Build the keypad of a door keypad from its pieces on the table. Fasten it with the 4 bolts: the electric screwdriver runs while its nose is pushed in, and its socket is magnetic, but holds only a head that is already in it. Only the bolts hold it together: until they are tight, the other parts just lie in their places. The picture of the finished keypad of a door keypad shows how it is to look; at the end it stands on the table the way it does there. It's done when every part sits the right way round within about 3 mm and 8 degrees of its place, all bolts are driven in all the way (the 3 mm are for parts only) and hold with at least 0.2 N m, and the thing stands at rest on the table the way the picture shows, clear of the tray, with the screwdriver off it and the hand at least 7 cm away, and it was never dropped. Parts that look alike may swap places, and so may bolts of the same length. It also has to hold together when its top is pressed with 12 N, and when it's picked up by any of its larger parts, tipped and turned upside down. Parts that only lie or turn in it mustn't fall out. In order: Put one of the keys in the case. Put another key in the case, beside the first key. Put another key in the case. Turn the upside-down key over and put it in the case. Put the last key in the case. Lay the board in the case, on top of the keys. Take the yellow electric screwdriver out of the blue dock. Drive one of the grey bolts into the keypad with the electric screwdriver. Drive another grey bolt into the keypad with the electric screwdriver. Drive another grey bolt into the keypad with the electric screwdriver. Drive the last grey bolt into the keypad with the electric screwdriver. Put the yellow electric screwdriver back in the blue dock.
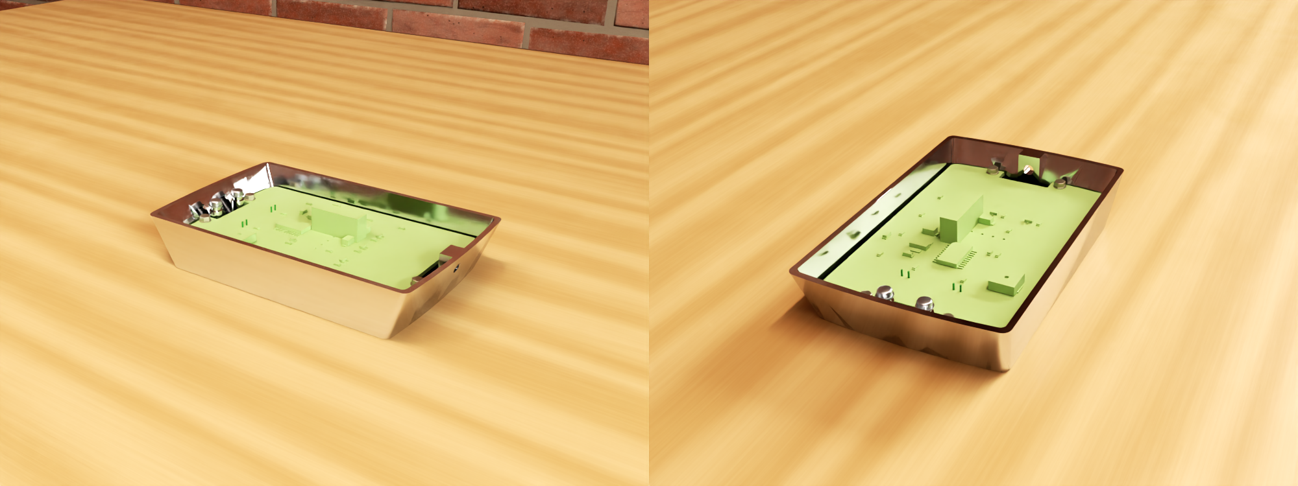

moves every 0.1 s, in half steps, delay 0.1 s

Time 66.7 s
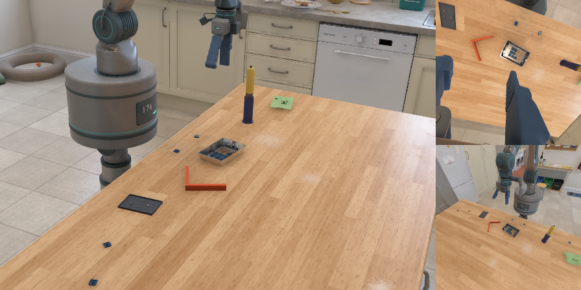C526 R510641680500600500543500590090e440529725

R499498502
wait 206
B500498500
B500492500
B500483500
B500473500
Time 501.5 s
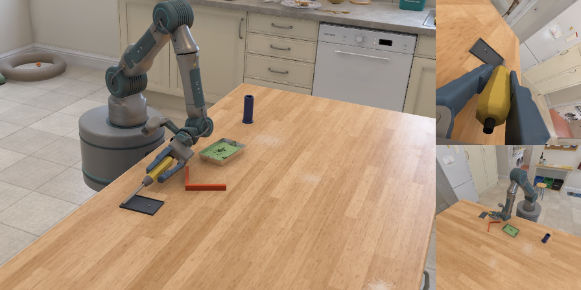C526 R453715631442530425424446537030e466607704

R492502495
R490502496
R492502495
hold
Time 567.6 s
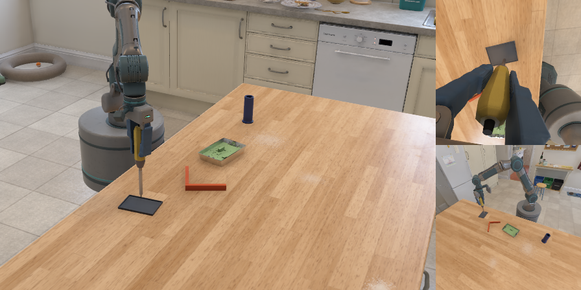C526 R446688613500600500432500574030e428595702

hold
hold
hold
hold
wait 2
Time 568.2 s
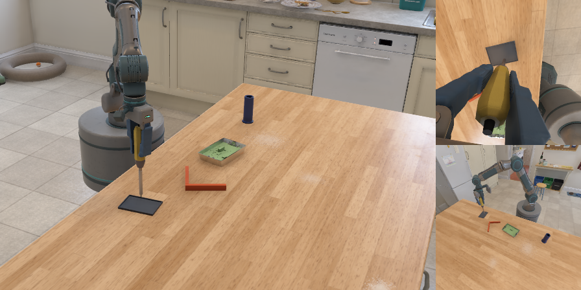C526 R446688613500600500432500574030e428595702

hold
hold
hold
hold
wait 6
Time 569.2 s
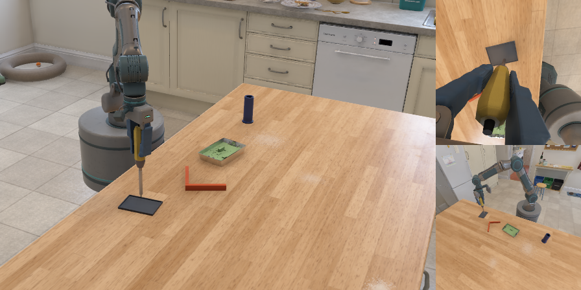C526 R446688613500600500432500574030e428595702

hold
hold
hold
hold
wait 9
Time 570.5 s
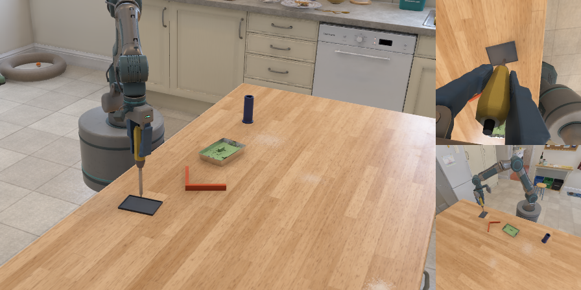C526 R446688613500600500432500574030e428595702

hold
hold
hold
hold
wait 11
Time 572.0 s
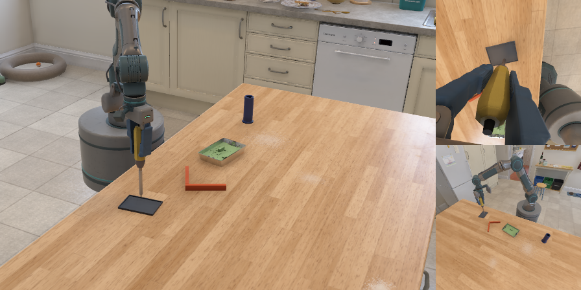C526 R446688613500600500432500574030e428595702

hold
hold
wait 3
R500488504
R502478508500498500500
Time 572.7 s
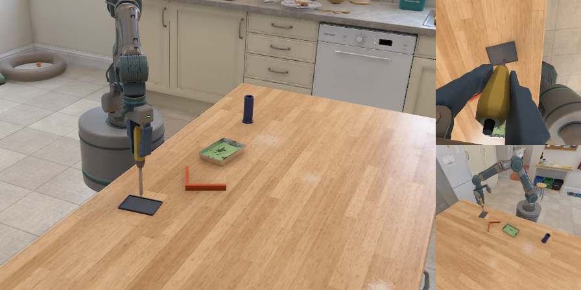C526 R446688613500600500432500574030e428595702

R512470522500490500500
R523468538500482500500
R537474561500470500500
R546484578500460500500
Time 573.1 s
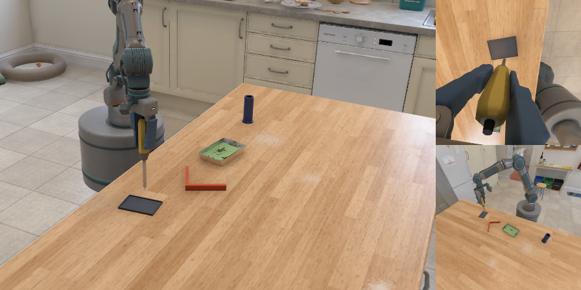C526 R449683618500600500426500567030e428592706

R552492587500454500500
R555494586500454500500
R557494587501454498500
R560496589501456498500
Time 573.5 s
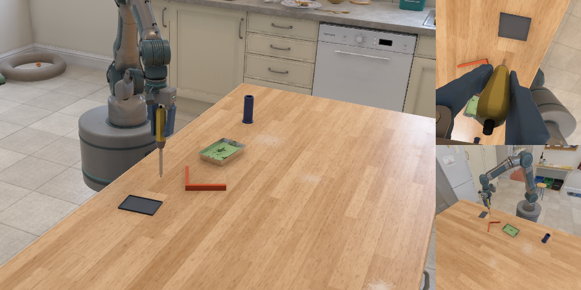C526 R460683635499600500408499540030e430587718

R562498590501456498500
R563498589501454498500
R561496587503454499500
R561496587503454499500
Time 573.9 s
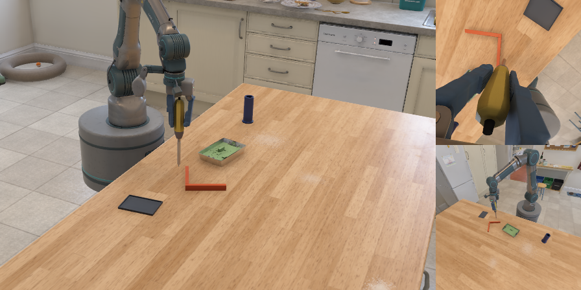C526 R473683653499600500400499508030e431583730

R563496589501454498500
R564494590501454498500
R559496584501458498500
R551500577501462498500
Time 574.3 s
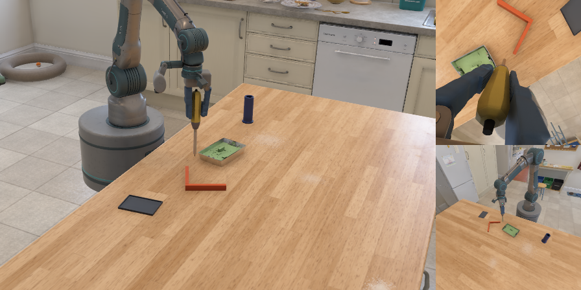C526 R486683672499600500403499475030e431581738

R536504555501474498500
R521504534501484498500
R508500514
hold
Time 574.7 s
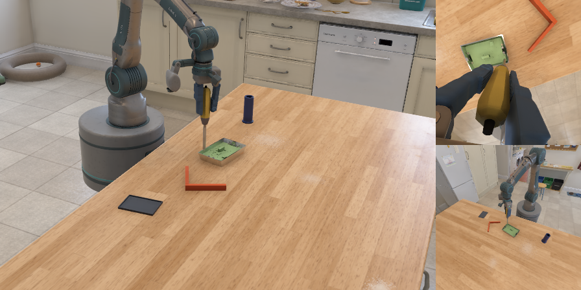C526 R492684682499600500409499459030e431581742

R499496502
hold
hold
hold
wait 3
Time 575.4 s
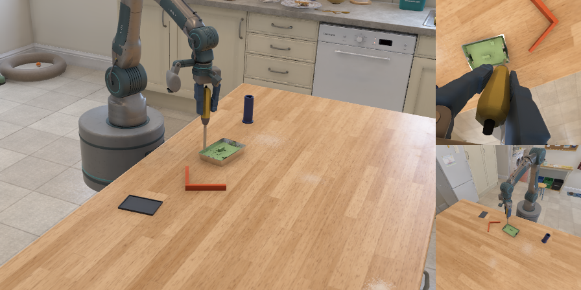C526 R492685682500600500409500459030e431581742

hold
hold
hold
hold
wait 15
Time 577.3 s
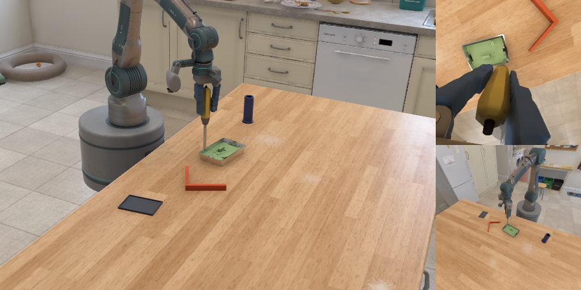C526 R492685682500600500409500459030e431581742

hold
hold
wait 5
R500496500
R503498495
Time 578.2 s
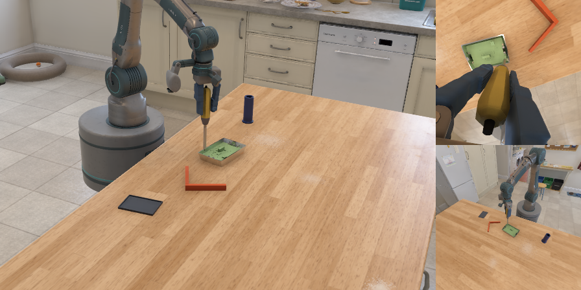C526 R492685682500600500409500459030e431581742

R505504492
R507510488
R507512488501500498500
R503510492
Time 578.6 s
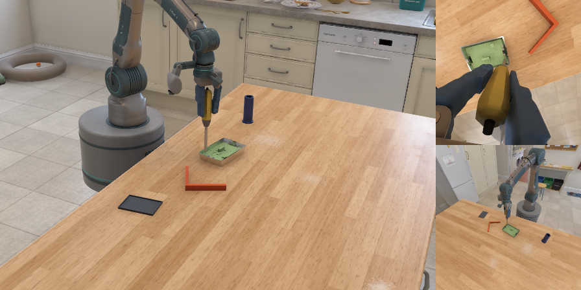C526 R494686680499600500409500459030e432581740

R498506499
R498502503
R501500503
R501500503
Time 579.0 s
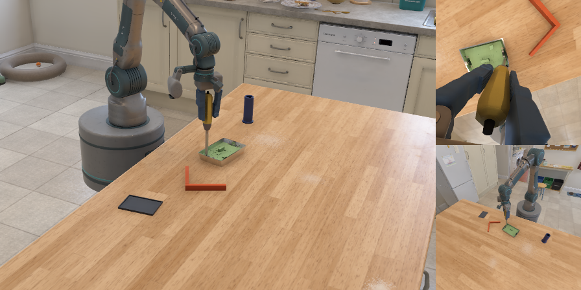C526 R494688679500600501409500459030e434582738

R499500502
R499500502
R499500502
hold
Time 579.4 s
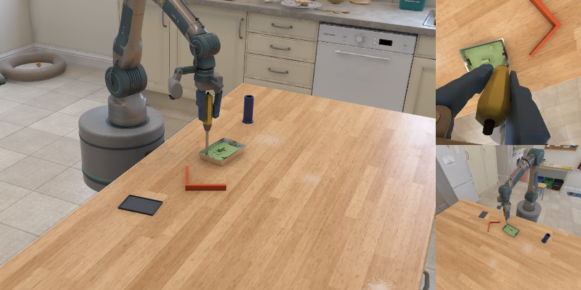C526 R494689679500600501409500459030e434582738

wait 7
R499496502
R500494500
R501494503
R500496504
R497498505
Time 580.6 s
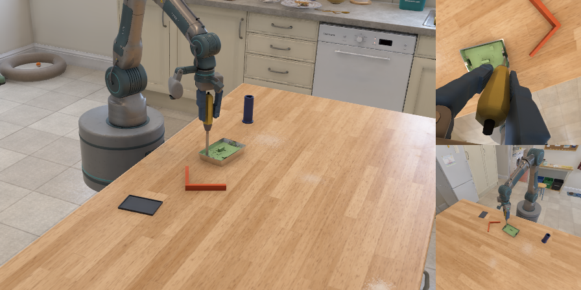C526 R494689679500600501409500459030e434582738

R496498502
R496498500
hold
R498498499
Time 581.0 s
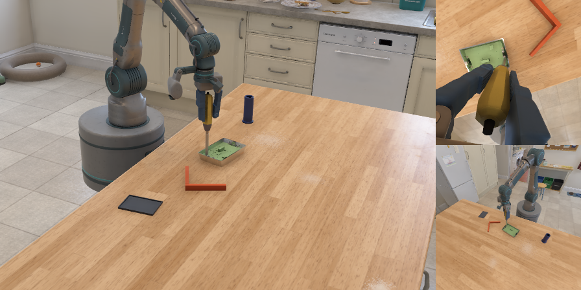C526 R494689679500600501409501459030e434582738

R501498498
R502496501
R502496504
R501496506
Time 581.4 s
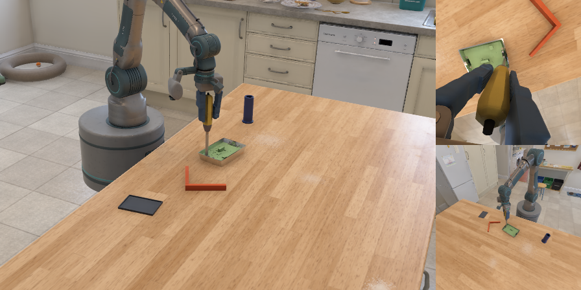C526 R494690678500600501409500459030e434582738

R499498506
hold
R496498502
R496498500
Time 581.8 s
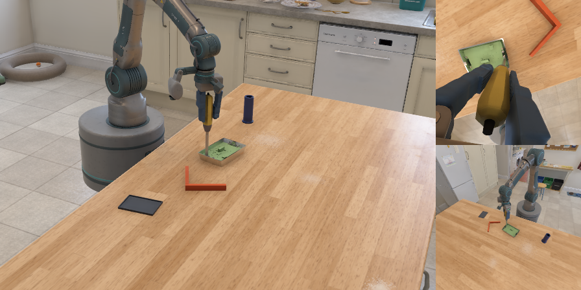C526 R494690679500600500409500459030e434582738

hold
R500498500
R501498503
hold
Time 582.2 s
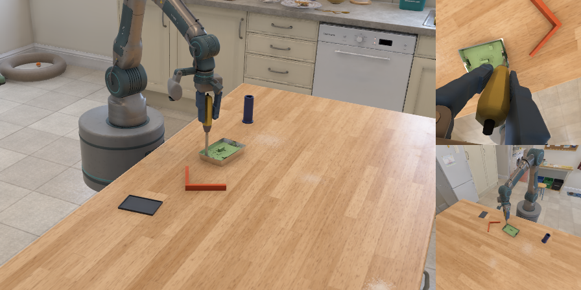C526 R494690679500600501409500459030e434582738

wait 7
R499498502
hold
R499496502
hold
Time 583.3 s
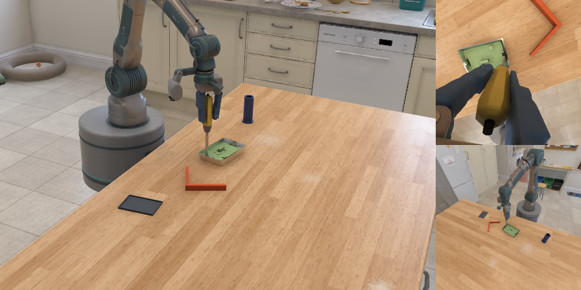C526 R494690679500600501409500459030e434582738

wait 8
R501498503
R501502503
R501506503
hold
hold
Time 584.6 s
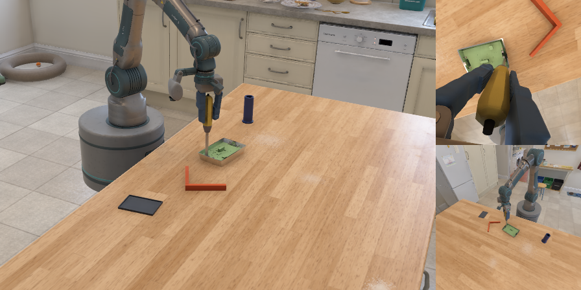C526 R494691679500600501409500459030e435582737

hold
R499504502
hold
R499506502
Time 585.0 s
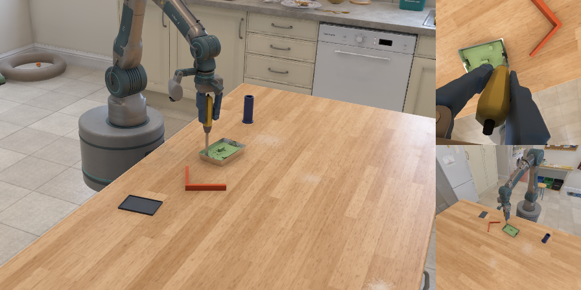C526 R494691679500600501409500459030e435582737

R501504503500500500500
hold
hold
R498504503
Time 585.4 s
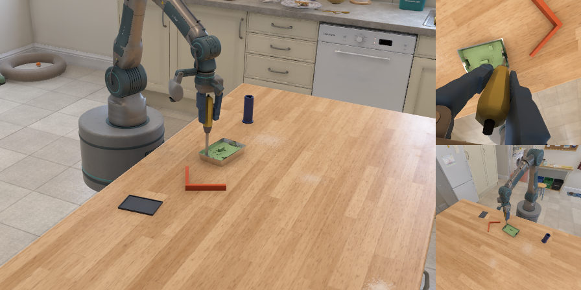C526 R494691679499600501409499459030e435582737

hold
hold
hold
R499504502
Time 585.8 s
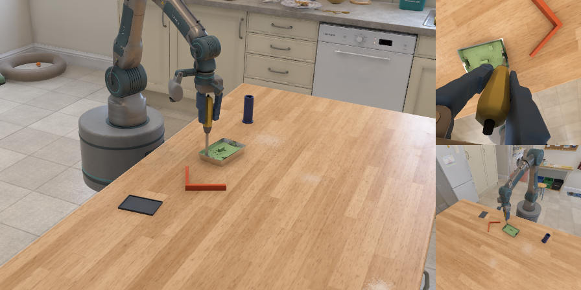C526 R494691679499600501409500459030e435582737

hold
hold
hold
hold
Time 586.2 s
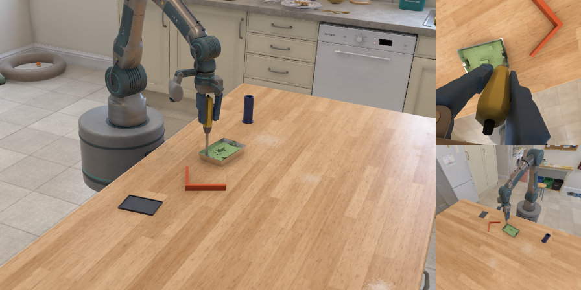C526 R494691679499600501409500459030e435582737

R498504503
hold
R499504502
hold
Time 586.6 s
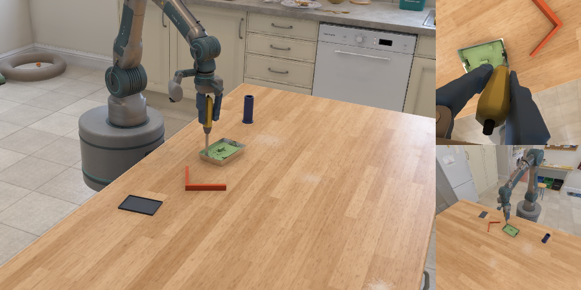C526 R494692679500600501409500459030e435582737

hold
hold
R498504503
hold
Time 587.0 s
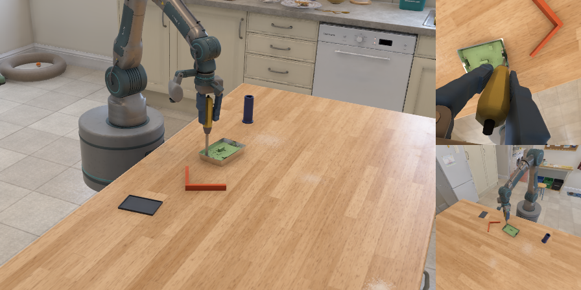C526 R494692679499600501409500459030e435582737

hold
hold
R499504502
hold
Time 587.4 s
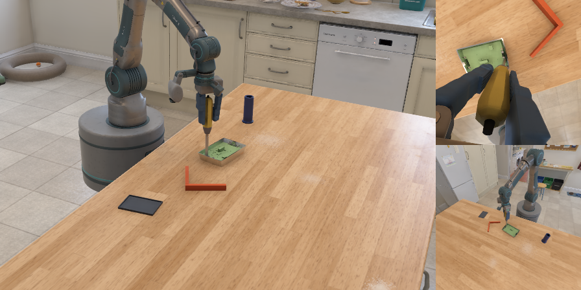C526 R494692679500600501409500458030e435582737

hold
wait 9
R500506504
hold
R499504502
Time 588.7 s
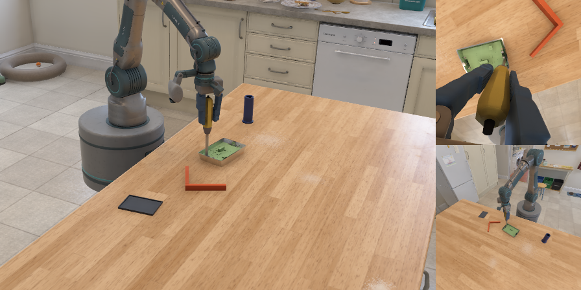C526 R494692679499600501409500459030e435582737

hold
hold
hold
hold
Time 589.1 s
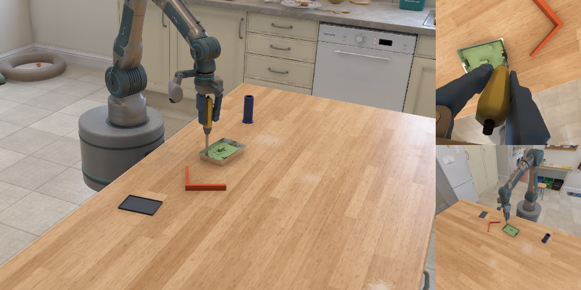C526 R494692679499600501409500459030e436582737

hold
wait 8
R500500504
R503498507499500502500
R510498511492500509500
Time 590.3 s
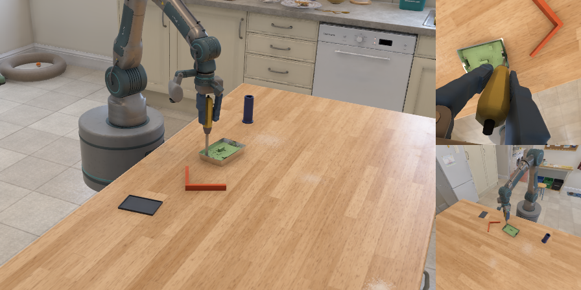C526 R494692679499600501409500459030e435582737

R518500516488500516500
R525500520485500521500
R527502521485500521500
R527504521483500520500
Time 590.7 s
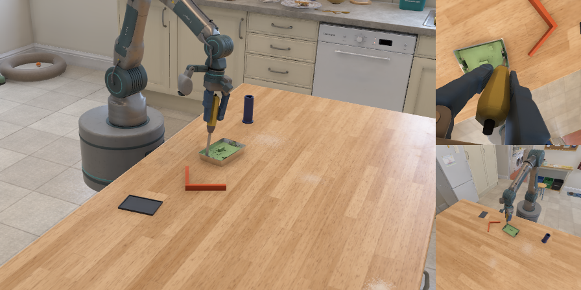C526 R499691682486599491410484460030e439583738

R523502519484500518500
R518504516489500514500
R513502510492500509500
R504498505
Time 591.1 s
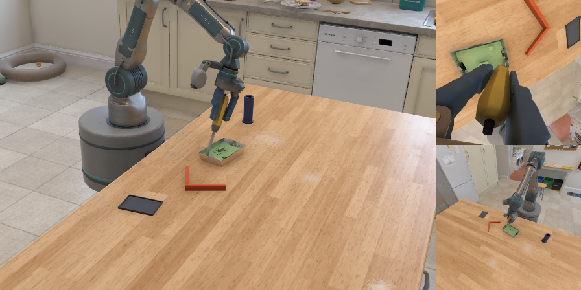C526 R503692686473594481413467462030e447585738

R497490501502498497500
R490480496505500492500
R486468492507500488500
R481462488510500485500
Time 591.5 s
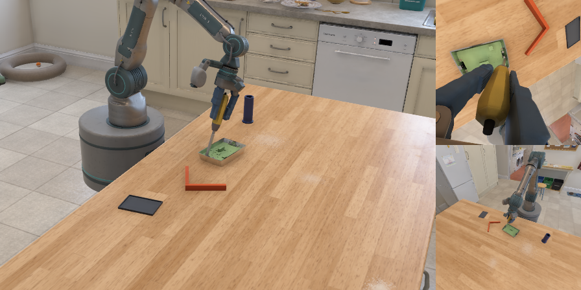C526 R503690685475595482413470462030e446585738

R481462488511500486500
R487466494508500491500
R500468507
R511466531
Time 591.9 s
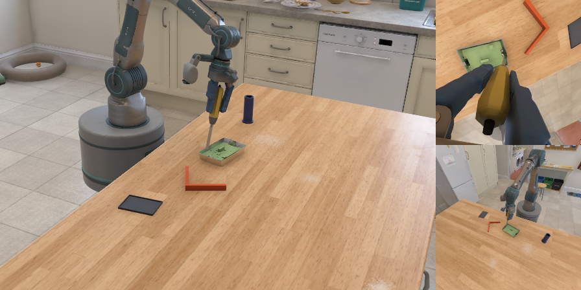C526 R500683683483598489411480460030e439583740

R521462553501500498500
R527466574503500495500
R533474587504500493500
R537478596504500493500
